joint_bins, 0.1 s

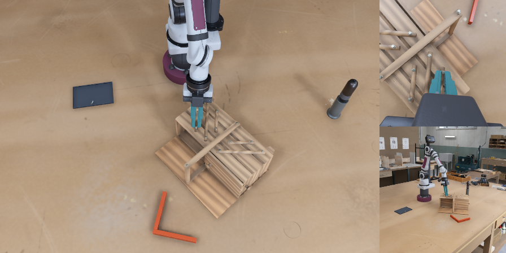R joints -3 8 133 -19 27 16, 338 -4 150, 27 -7 -96, -17 -98 2, 6. Camera 879 -82 1090, -49 5 -87, 13 99 -1

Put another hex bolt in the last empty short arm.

128 128 128 128 127 128 12
